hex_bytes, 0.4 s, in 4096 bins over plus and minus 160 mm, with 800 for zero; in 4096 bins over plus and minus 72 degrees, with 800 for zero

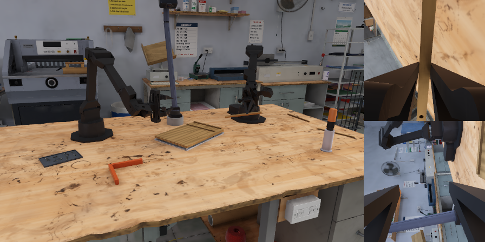R -52 284 1223, 71 1 71, 0 100 -1, 45. L 330 335 1250, -22 58 -78, 44 77 45, 8. Camera 1230, 0 29 96, 100 -1 0

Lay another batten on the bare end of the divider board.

8067F880680C80C803528B4554B8E79878CA83EFFF
